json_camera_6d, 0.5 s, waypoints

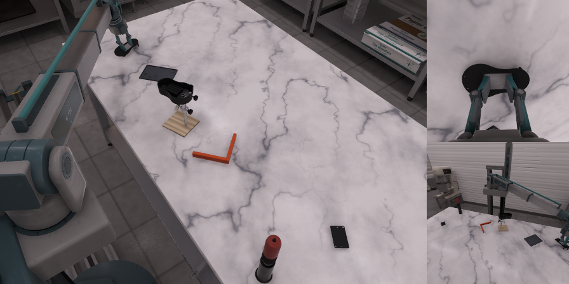R -414 -463 1639, 14 53 84, 68 -67 31, 33. Base. Camera 972, 0 -65 -76
{"arm": {"position": [-0.414, -0.463, 1.639], "rotation": [-0.722, -0.525, 0.451, 0.678, -0.667, 0.310], "gripper": 0.033}, "base": [0.000, 0.000, 0.000]}

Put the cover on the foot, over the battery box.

{"arm": {"position": [-0.413, -0.469, 1.632], "rotation": [-0.725, -0.522, 0.449, 0.675, -0.669, 0.312], "gripper": 0.033}, "base": [0.000, 0.000, 0.000]}
